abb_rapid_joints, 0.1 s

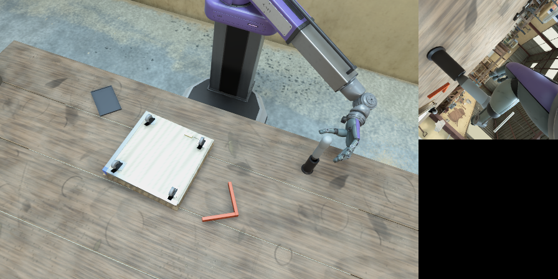R joints -64 72 243 -85 -76 9, 559 538 162, 64 -77 -6, 75 63 -19, 93, tips 15 -10 122, 21 103 119, 4 105 122, -12 106 119, -29 101 99. Torso joints 690. Base. Camera 1275 284 1107, -51 -14 -85, -35 94 5
MoveAbsJ [-64.2,72.3,243.4,-84.9,-75.6,9.3], vmax, fine, tool0;
g_MoveTo 93.1;
Set_thumb [14.7,-10.2,122.1];
Set_index [21.2,103.3,119.1];
Set_middle [4.2,105.3,122.5];
Set_ring [-12.3,105.8,119.2];
Set_little [-28.6,101.1,98.7];
Set_torso [690.0];
Set_base [0.0,0.0,0.0];

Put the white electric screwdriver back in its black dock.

MoveAbsJ [-65.3,72.7,249.9,-84.4,-76.8,9.0], vmax, fine, tool0;
Set_thumb [14.6,-10.0,122.5];
Set_index [21.5,103.0,119.5];
Set_ring [-12.1,105.4,119.1];
Set_little [-28.6,101.3,98.6];
